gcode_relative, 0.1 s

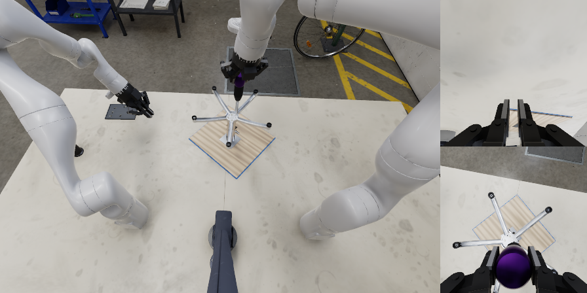R 422 -30 1128, 35 9 -93, 20 -98 -1, 36. L 492 360 850, -14 -53 -84, 95 -30 3, 10. Camera -93 4 1570, 51 3 -86, 6 -100 0

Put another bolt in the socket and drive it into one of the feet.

T1 G91 G1 X0.0 Y0.0 Z0.0 A0.0 B0.0 C0.0 S26.8
T2 G91 G1 X4.0 Y10.1 Z-4.3 A2.6 B2.2 C5.2 S10.2
